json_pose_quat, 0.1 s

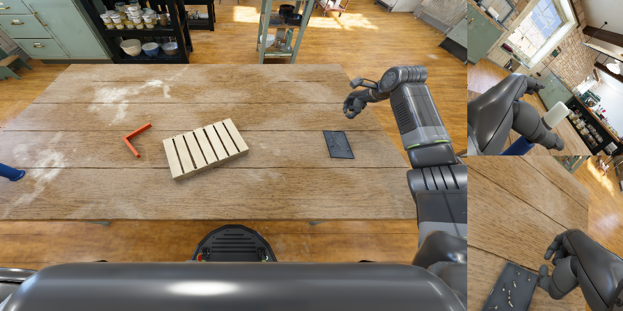R 594 -470 853, -15 2 -99, 98 -15 -15, 3, tips 18 34 107, 18 60 108, 6 43 74, -10 40 66, -21 39 59. L 304 845 960, 100 -2 0, -2 -98 -20, 96, tips 15 12 123, 21 -104 125, 4 -106 125, -12 -107 122, -28 -103 103. Base. Head 0 53. Camera 104 1 1320, 53 0 -85, 0 -100 0
{"right": {"position": [0.594, -0.470, 0.853], "rotation": [0.055, -0.757, -0.649, 0.050], "gripper": 0.003, "thumb": [0.018, 0.034, 0.107], "index": [0.018, 0.060, 0.108], "middle": [0.006, 0.043, 0.074], "ring": [-0.010, 0.040, 0.066], "little": [-0.021, 0.039, 0.059]}, "left": {"position": [0.304, 0.845, 0.960], "rotation": [0.064, -0.703, 0.078, -0.704], "gripper": 0.096, "thumb": [0.015, 0.012, 0.123], "index": [0.021, -0.104, 0.125], "middle": [0.004, -0.106, 0.125], "ring": [-0.012, -0.107, 0.122], "little": [-0.028, -0.103, 0.103]}, "base": [0.000, 0.000, 0.000], "head": [0.001, 0.931]}

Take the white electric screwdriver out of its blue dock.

{"right": {"rotation": [0.056, -0.758, -0.648, 0.050], "index": [0.018, 0.061, 0.107], "middle": [0.006, 0.043, 0.075], "ring": [-0.010, 0.040, 0.065]}, "left": {"position": [0.326, 0.846, 0.939], "rotation": [0.054, -0.687, 0.051, -0.723], "index": [0.021, -0.106, 0.124], "little": [-0.028, -0.104, 0.102]}}
